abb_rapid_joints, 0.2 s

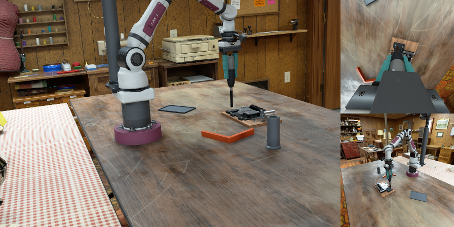R joints -13 32 89 -20 70 -103, 428 99 169, 0 -2 -100, 99 13 0, 32. Camera -315 -1402 450, 29 92 -25, 95 -32 -7
MoveAbsJ [-13.4,31.9,88.8,-20.3,70.0,-103.1], vmax, fine, tool0;
g_MoveTo 32.2;

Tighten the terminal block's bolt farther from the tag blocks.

MoveAbsJ [-13.2,33.6,85.3,-21.1,72.3,-103.2], vmax, fine, tool0;
g_MoveTo 0.3;
